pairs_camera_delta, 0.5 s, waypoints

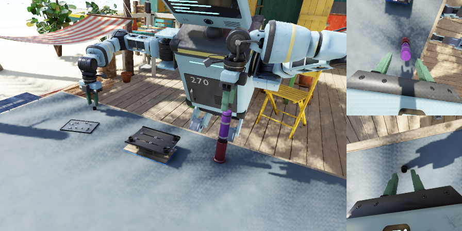R -426 -66 1208, -5 88 47, 90 24 -36, 35. L 186 -40 776, -4 88 47, 48 -39 79, 64. Base. Camera 566, 4 -88 -47

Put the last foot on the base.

R: position x=+0 y=+5 z=+3 rotation rx=-0.6 ry=+0.0 rz=-0.5 grip=+3 | L: position x=+0 y=+0 z=+0 rotation rx=-0.1 ry=+0.1 rz=+0.1 | base forward=+0 left=+0 turn_left=+0.0
